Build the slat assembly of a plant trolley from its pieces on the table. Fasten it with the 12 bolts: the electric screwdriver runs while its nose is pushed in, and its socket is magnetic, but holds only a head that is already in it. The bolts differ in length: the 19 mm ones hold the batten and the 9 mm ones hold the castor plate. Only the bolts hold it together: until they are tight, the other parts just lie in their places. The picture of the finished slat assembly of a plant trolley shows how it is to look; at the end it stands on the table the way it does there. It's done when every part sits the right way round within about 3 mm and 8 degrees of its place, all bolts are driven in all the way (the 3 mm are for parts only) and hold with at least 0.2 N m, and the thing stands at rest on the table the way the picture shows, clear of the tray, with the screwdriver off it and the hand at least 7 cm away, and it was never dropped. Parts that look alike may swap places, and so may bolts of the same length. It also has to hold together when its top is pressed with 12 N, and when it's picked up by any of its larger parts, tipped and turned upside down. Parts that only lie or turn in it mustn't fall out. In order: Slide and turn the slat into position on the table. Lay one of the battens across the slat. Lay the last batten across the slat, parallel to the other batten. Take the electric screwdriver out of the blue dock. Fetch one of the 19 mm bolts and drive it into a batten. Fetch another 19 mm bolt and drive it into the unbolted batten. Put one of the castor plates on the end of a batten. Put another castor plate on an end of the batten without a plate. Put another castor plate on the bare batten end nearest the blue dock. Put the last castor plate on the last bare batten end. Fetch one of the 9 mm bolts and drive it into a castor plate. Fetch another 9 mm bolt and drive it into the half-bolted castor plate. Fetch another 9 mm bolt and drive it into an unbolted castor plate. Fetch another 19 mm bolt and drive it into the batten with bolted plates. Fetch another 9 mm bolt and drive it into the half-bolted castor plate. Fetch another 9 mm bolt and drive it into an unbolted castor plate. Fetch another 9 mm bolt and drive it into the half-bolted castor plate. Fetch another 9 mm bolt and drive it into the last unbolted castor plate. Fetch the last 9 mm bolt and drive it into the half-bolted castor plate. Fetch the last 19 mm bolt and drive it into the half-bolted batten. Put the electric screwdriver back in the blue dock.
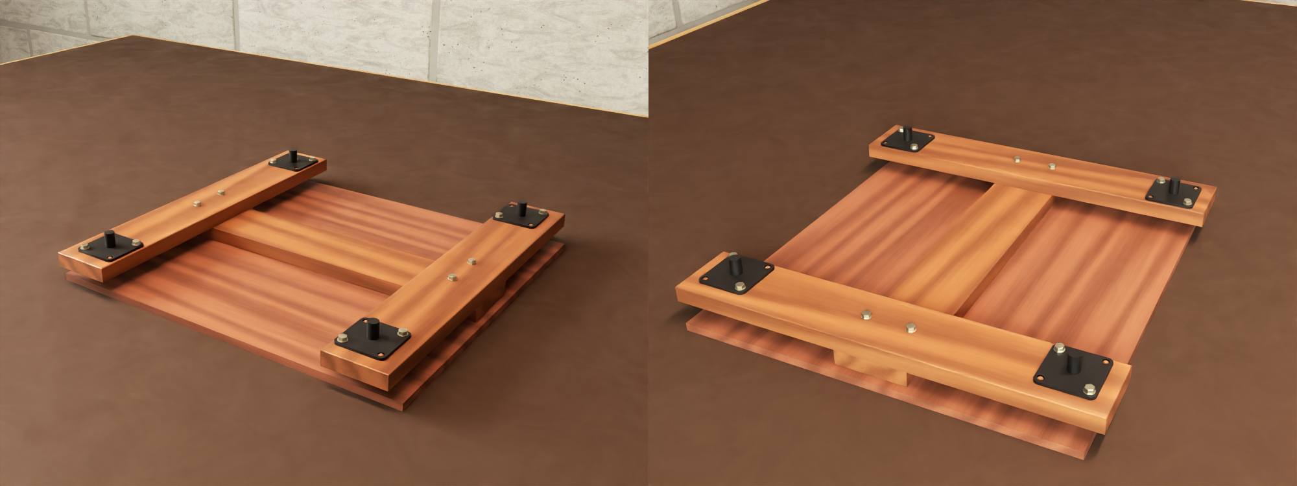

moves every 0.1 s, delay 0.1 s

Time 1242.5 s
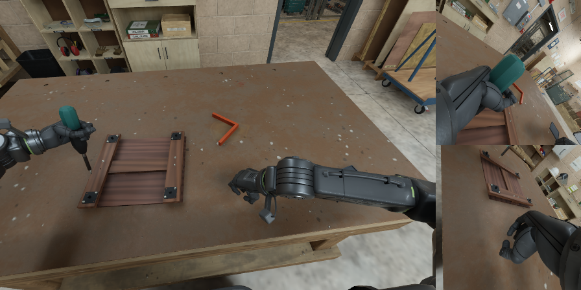C549 R518628313501600499424501565004t515527590i515551591m506536562r492534556l482532550e609584283 L415595348599511503505486401000t512462596i518477595m506467565r492468564l481469562e381587249

L442496489515495492500
L454497491512496494500e512517508
L467498493508497496500
L482499495505499497500
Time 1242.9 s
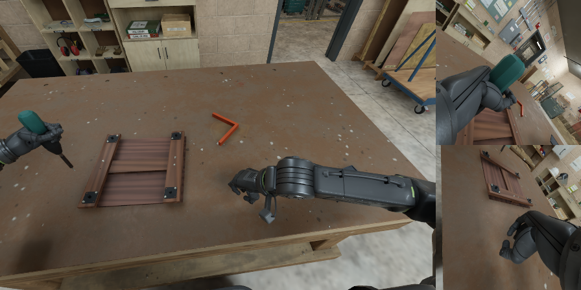C549 R518628313501600499424501565004t515527590i515551591m506536562r492534556l482532550e609584283 L397593346599502510510501401000t512462596i518477594m506467565r492468564l481469562e383592248

L493499497
hold
hold
hold
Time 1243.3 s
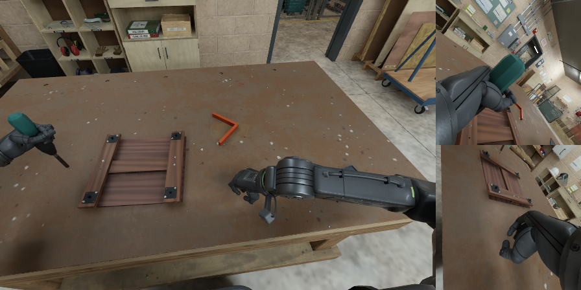C549 R518628313501600499424501565004t515527590i515551591m506536562r492534556l482532550e609584283 L393593345599499511511504401000t512462596i518477594m506467565r492468564l481469562e385594249

hold
Li503516485
hold
hold
L501498499
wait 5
Li503516486
hold
hold
L502498499i504518483
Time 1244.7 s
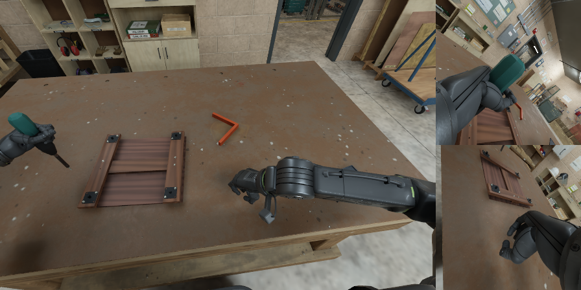C549 R518628313501600499424501565004t515527590i515551591m506536562r492534556l482532550e609584283 L393593345599499511511504401000t511462596i518477595m506467565r492468564l481469562e385594250

L507498500
L515497501
L527497503
L539498504i503517484
L545499506499500502500
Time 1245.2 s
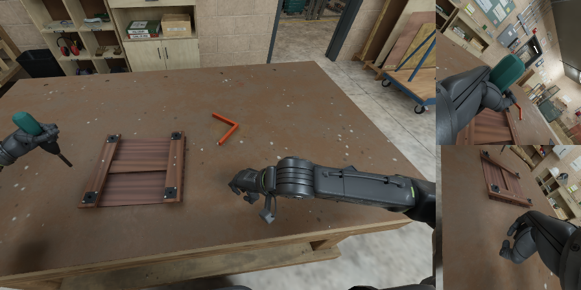C549 R518628313501600499424501565004t515527590i515551591m506536562r492534556l482532550e609584283 L397593346599499511511504401000t512462596i518477595m506467565r492468564l481469562e385595249

L546499506
L538500505
L528502503500499501500e503505499
L518505501
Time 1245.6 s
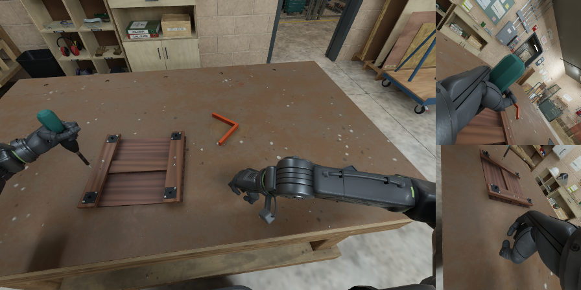C549 R518628313501600499424501565004t515527590i515551591m506536562r492534556l482532550e609584283 L410594348599500510510503401000t512462596i518477594m506467565r492468564l481469562e387598247

L510506500
L505506499
L502503499
hold
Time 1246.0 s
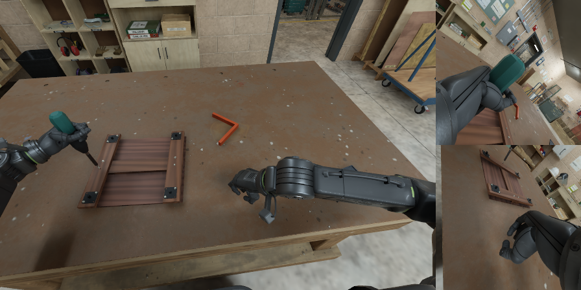C549 R518628313501600499424501565004t515527590i515551591m506536562r492534556l482532550e609585283 L414596348599500511511503401000t512462596i518477594m506467565r492468564l481469562e388599246

Li503517485
hold
hold
Li504519482
hold
hold
hold
Li504518483
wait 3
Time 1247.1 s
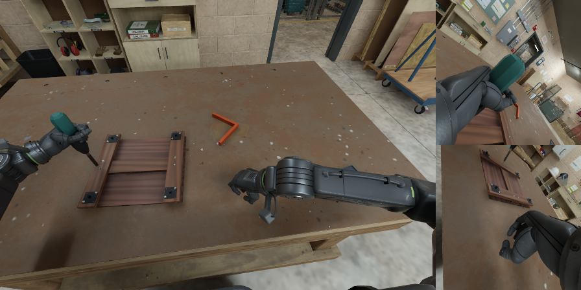C549 R518628313501600499424501565004t515527590i515551591m506536562r492534556l482532550e609584283 L414596348599500511511503401000t511462596i518477595m506467565r492468564l481469562e388599246

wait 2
L501500499
L501503499i503517484
L500506499
L500508499
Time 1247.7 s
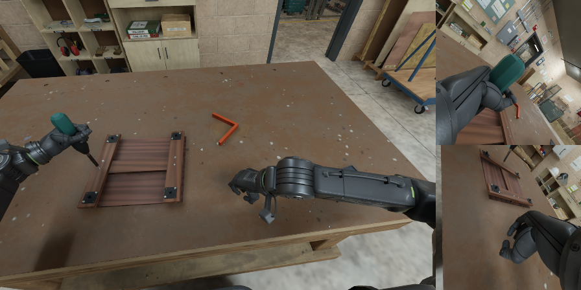C549 R518628313501600499424501565004t515527590i515551591m506536562r492534556l482532550e609585283 L414597348599500511511503401000t512462596i518477594m506467565r492468564l481469562e388600246

L501508499
L502508499
L503508499
L502508499
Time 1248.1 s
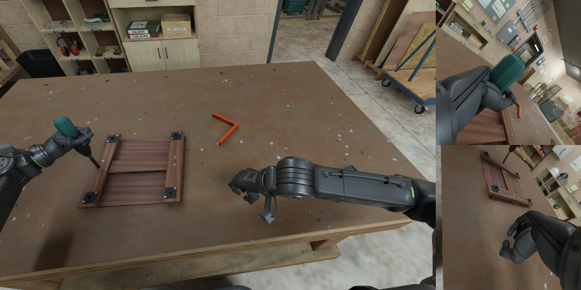C549 R518628313501600499424501565004t515527590i515551591m506536562r492534556l482532550e609585283 L414600348599500511511503401000t512462596i518477594m506467565r492468564l481469562e389601247

L502508499
hold
L500504499
hold
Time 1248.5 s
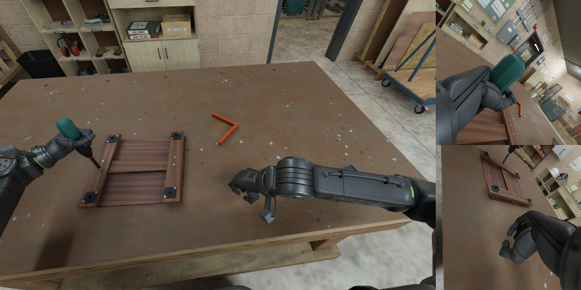C549 R517628313501600499424501565004t515527590i515551591m506536562r492534556l482532550e609585283 L415601349599501511511504401000t512462596i518477594m506467565r492468564l481469562e389602248

hold
hold
L499503499i503517485
Lt512481491
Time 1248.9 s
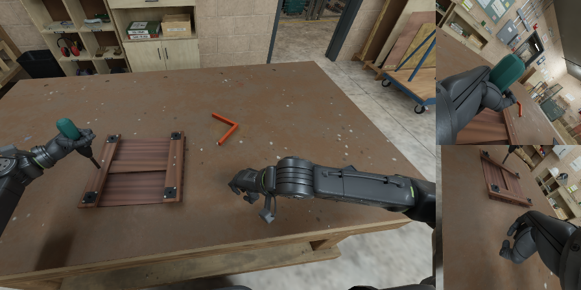C549 R517628313501600499424501565004t515527590i515551591m506536562r492534556l482532550e609585283 L415601349599502511511504401000t512462596i518478594m506467565r492468564l481469562e389601247

L500504499
Li504519482
L501503498
hold
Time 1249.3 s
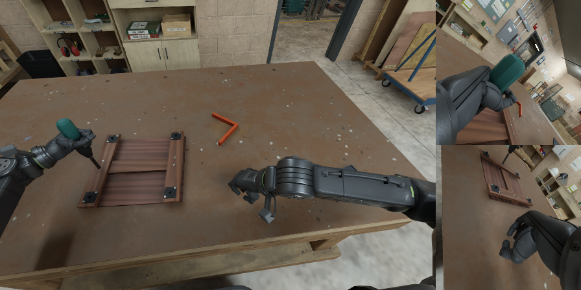C549 R517628313501600499424501565004t515527590i515551591m506536562r492534556l482532550e609585283 L415602349599502511511504401000t512462596i518476595m506467565r492468564l481469562e389602248

L501503499
L501504500
hold
L500503500t512481492
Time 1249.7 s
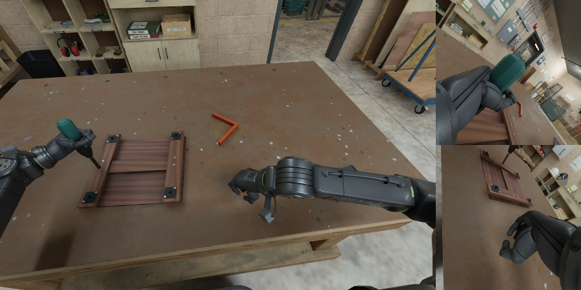C549 R517628313501600499424501565004t515527590i515551591m506536562r492534556l482532550e609585283 L415602349599502511511504401000t512462596i518477595m506467565r492468564l481469562e389602247

L499503501i503518483
hold
L498503500t512481491
L498504499i504518483
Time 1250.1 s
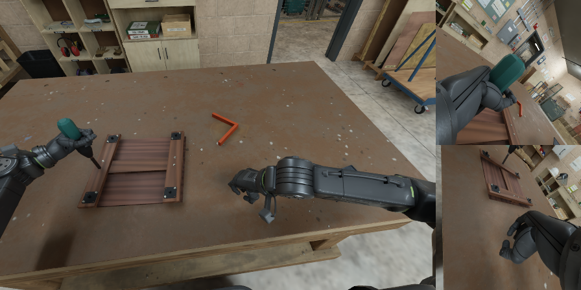C549 R517628313501600499424501565004t515527590i515551591m506536562r492534556l482532550e609585283 L415602349599502511511503401000t512463597i518477595m506467565r492468564l481469562e389602248

hold
L498503498
L499504498
L499504497
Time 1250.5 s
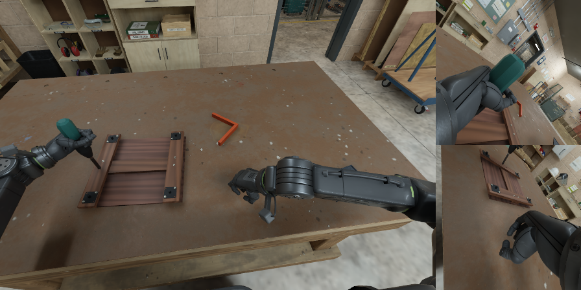C549 R517628314501600499424501565004t515527590i515551591m506536562r492534556l482532550e609585283 L414602349599501512511503401000t512462597i518477595m506467565r492468564l481469562e389602248

L500504497
L501503497
hold
Li503517484
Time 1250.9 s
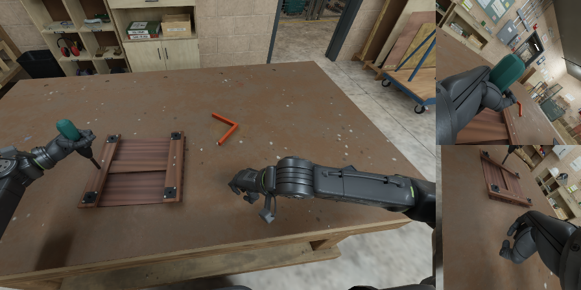C549 R517628313501600499424501565004t515527590i515551591m506536562r492534556l482532550e609585283 L414602348599501511511504401000t512462597i518477594m506467565r492468564l481469562e389602247

hold
hold
hold
hold
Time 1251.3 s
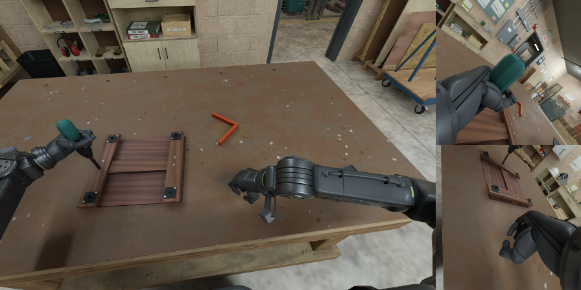C549 R517628313501600499424501565004t515527590i515551591m506536562r492534556l482532550e609585283 L415602348599502511511504401000t512462597i518477595m506467565r492468564l481469562e390602247

Le548541517
L500503499
L499506500
hold
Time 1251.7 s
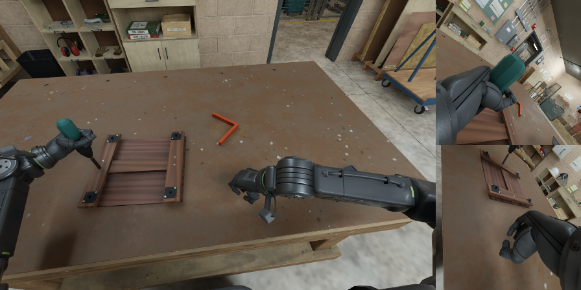C549 R517628313501600499424501565004t515527590i515551591m506536562r492534556l482532550e609585283 L415602348599502511511505401000t512462597i518477594m506467565r492468564l481469562e397609250

L500503500
hold
L500503500
hold
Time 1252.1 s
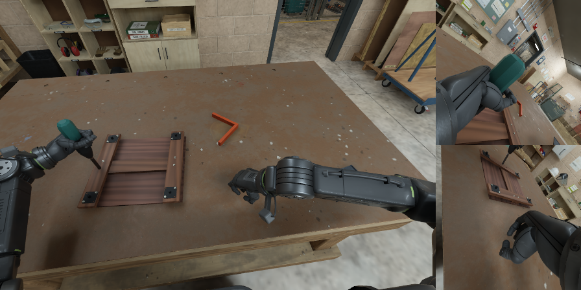C549 R517628313501600499424501565004t515527590i515551591m506536562r492534556l482532550e609585283 L415602349599502511511504401000t512462597i518477594m506467565r492468564l481469562e401612251

L500504499
hold
Li503517485
hold
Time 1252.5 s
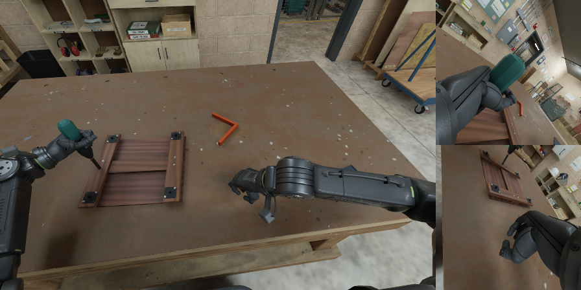C549 R517628313501600499424501565004t515527590i515551591m506536562r492534556l482532550e609585283 L415602349599502511511504401000t512462597i518478594m506467565r492468564l481469562e401612251

hold
Li504519482
hold
hold
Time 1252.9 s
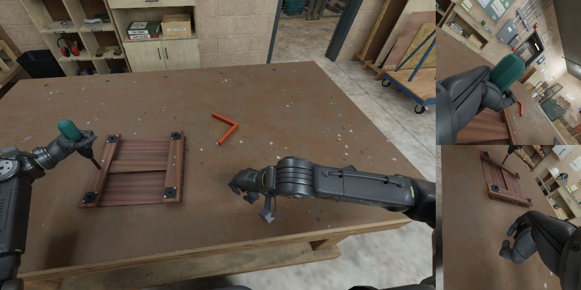C549 R517628313501600499424501565004t515527590i515551591m506536562r492534556l482532550e609585283 L415603349599502511511504401000t512462597i518476595m506467565r492468564l481469562e401612251

hold
L500503499
L500504499i504518483
hold
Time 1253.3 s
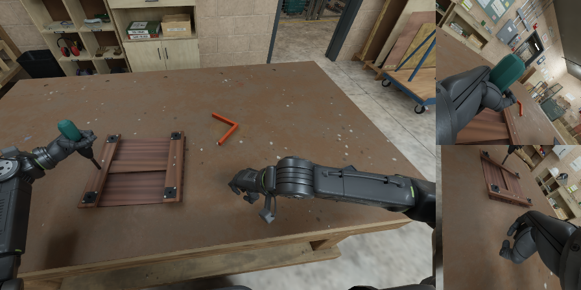C549 R517628313501600499424501565004t515527590i515551591m506536562r492534556l482532550e609585283 L415603349599502511511504401000t512462597i518477595m506467565r492468564l481469562e401612251

hold
hold
hold
L499504500
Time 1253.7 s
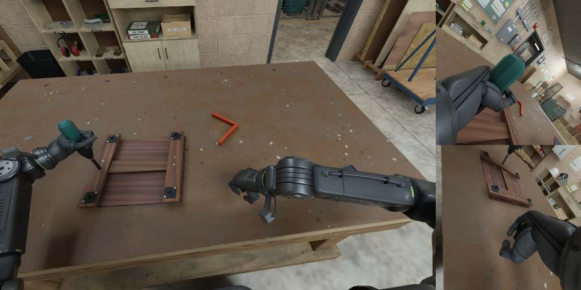C549 R517628313501600499424501565004t515527590i515551591m506536562r492534556l482532550e609585283 L415603349599502511511504401000t512462597i518477595m506467565r492468564l481469562e401612252

hold
hold
L500504499i503517484
hold
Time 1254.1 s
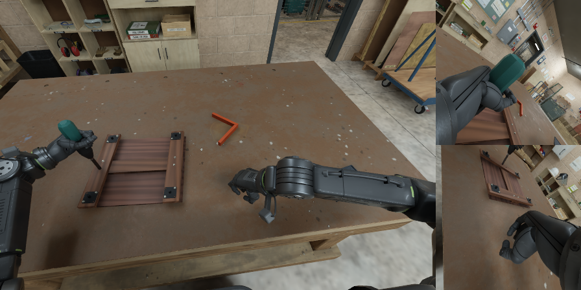C549 R517628314501600499424501565004t515527590i515551591m506536562r492534556l482532550e609585283 L415603349599502511511504401000t512462597i518477594m506467565r492468564l481469562e401612252

hold
hold
hold
Le515508509
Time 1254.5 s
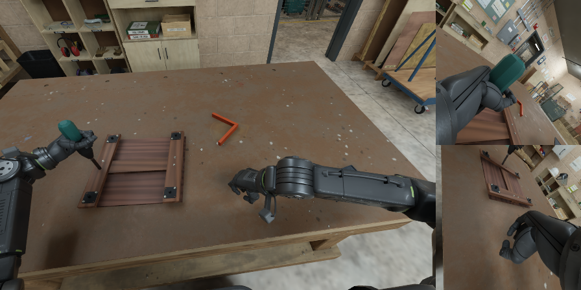C549 R517628314501600499424501565004t515527590i515551591m506536562r492534556l482532550e609585283 L415603349599502512512504401000t512462597i518477594m506467565r492468564l481469562e402612251

hold
hold
L500505500
hold
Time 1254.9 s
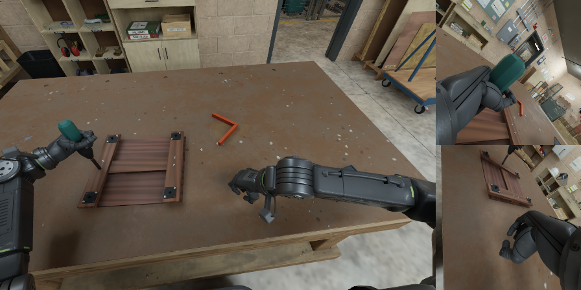C549 R517628313501600499424501565004t515527590i515551591m506536562r492534556l482532550e608585283 L415603349599502511511504401000t512462597i518477594m506467565r492468564l481469562e405614253

hold
hold
hold
Li503517485
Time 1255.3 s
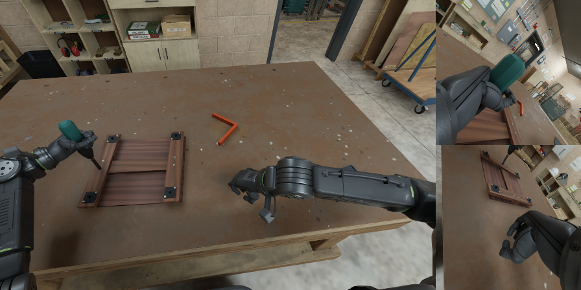C549 R517628314501600499424501565004t515527590i515551591m506536562r492534556l482532550e608585284 L415603349599503511511504401000t512462597i518478594m506467565r492468564l481469562e405614254

L499504499
hold
Li504519482
hold
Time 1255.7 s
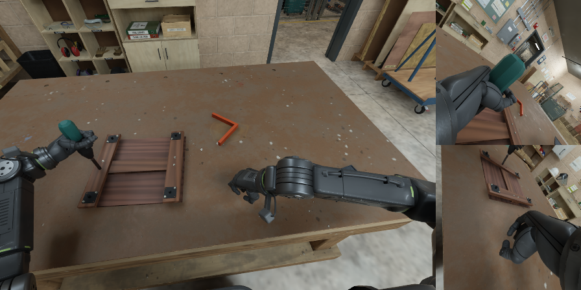C549 R517628314501600499424501565004t515527590i515551591m506536562r492534556l482532550e608585284 L415603349599503511511504401000t512462597i518476596m506467565r492468564l481469562e405614254

hold
hold
hold
Li504518483
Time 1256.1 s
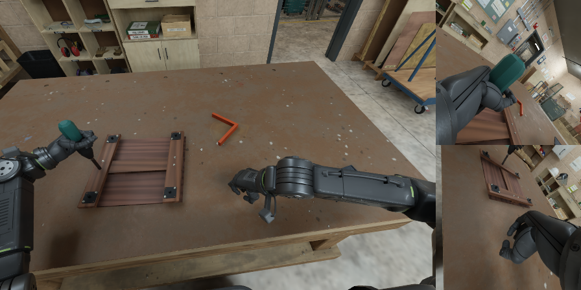C549 R517628314501600499424501565004t515527590i515551591m506536562r492534556l482532550e609585283 L415603349599502511511504401000t512462597i518477595m506467565r492468564l481469562e405614253

hold
hold
hold
hold
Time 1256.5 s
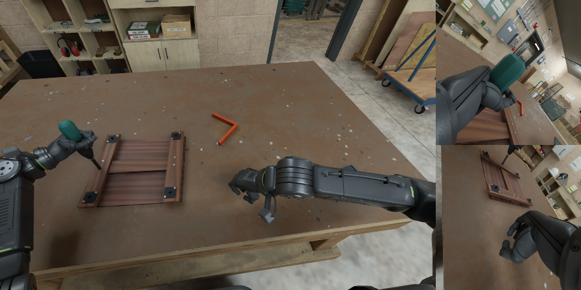C549 R517628314501600499424501565004t515527590i515551591m506536562r492534556l482532550e609585283 L415603349599502511511504401000t512462597i518477595m506467565r492468564l481469562e405614253

hold
hold
hold
Li503517484
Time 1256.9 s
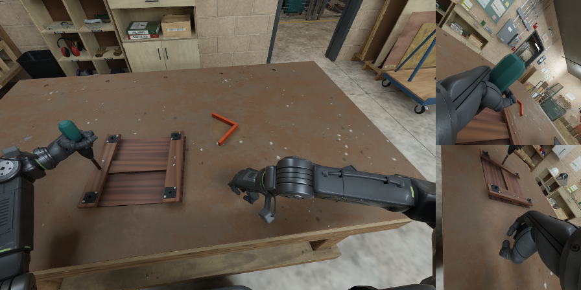C549 R517628314501600499424501565004t515527590i515551591m506536562r492534556l482532550e609585283 L415603349599502511511504401000t512462597i518477594m506467565r492468564l481469562e405614253

hold
hold
hold
hold
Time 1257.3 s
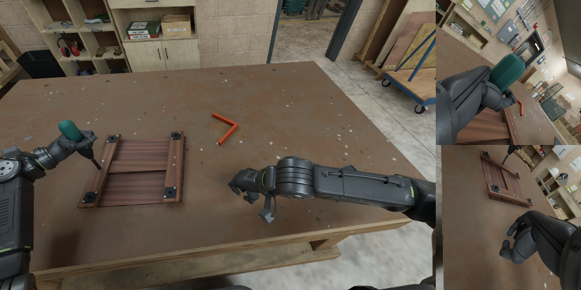C549 R517628314501600499424501565004t515527590i515551591m506536562r492534556l482532550e609585283 L415603349599502511511504401000t512462597i518477594m506467565r492468564l481469562e405614253

hold
R499496500 L501503499499500500500
R499488500 L506499500499500503500
R499478500 L512499501499500508500
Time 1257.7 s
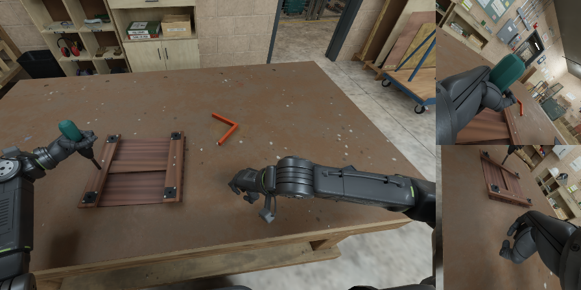C549 R517628314501600499424501565004t515527590i515551591m506536562r492534556l482532550e609585283 L415603349599503511511504401000t512462597i518477594m506467565r492468564l481469562e405614253

R500467499 L518502501498500513500
R500464499 L524507501498500518500
R501469498 L528511502498500521500
R501478499 L529514502497500523500
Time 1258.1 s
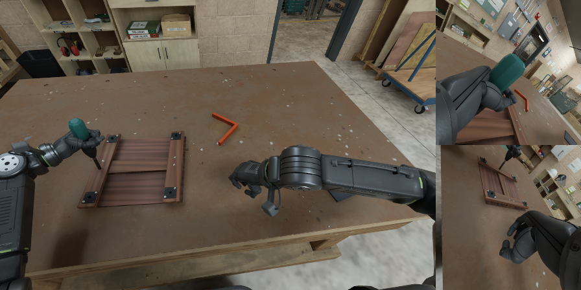C549 R517618313501600499424501565004t515527590i515551591m506536562r492534556l482532550e609581285 L421605349598518511511504401000t512462597i518477594m506467565r492468564l481469562e404614252

L529516501497500524500
L528515501497500524500i503517485
R500498499 L527511501497500524500
L522505500497500524500
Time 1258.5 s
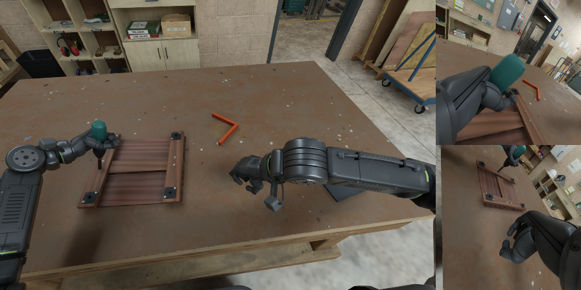C549 R518614313501600499424501565004t515527590i515551591m506536562r492534556l482532550e609579286 L430611350590543510509503400000t512462597i518477595m506467565r492468564l481469562e402613250

L516496496497500524500i504519482
L509491492497500525500
L503489488497500525500
L498490486497500526500
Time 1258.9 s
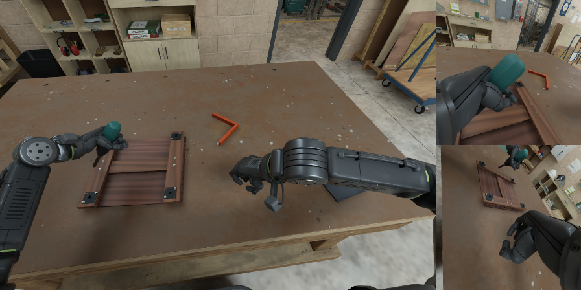C549 R518614313501600499424501565004t515527590i515551591m506536562r492534556l482532550e609579286 L434611349576565508509502400000t511462597i518477595m506467565r492468564l481469562e398609250

L495493485497500526500
L493495484497500526500e480479499
L491498484497500525500i504518483e477474498
L488500484497500525500e475470497
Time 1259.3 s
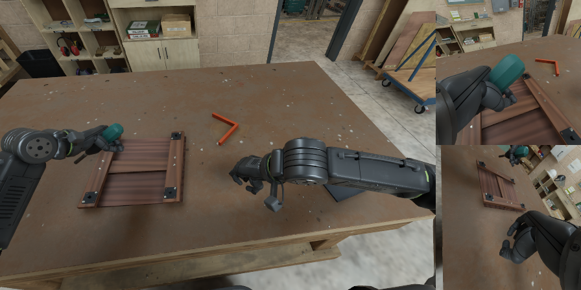C549 R518614313501600499424501565004t515527590i515551591m506536562r492534556l482532550e609579286 L432610344555583506508502400000t512462597i518477595m506467565r492468564l481469562e393604250

L486503484496500525500e475468497
L484505484496500525500e477467497
L482508483496500525500e479468496
L480510483496500525500e481470495
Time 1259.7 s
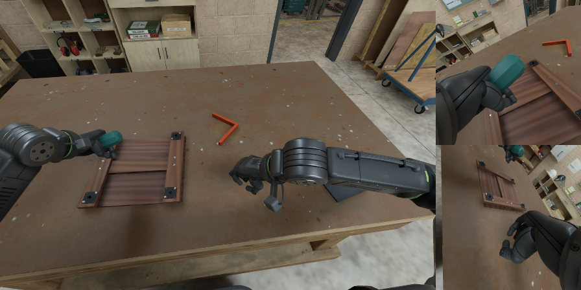C549 R518614313501600499424501565004t515527590i515551591m506536562r492534556l482532550e609579286 L427613339531595503508500400000t512462597i518477595m506467565r492468564l481469562e385594249

L479511483497501523500e483472494
Re501497502 L481510485497501520500
L485508488498500515500e492485496
L490505492498500510500i503517484
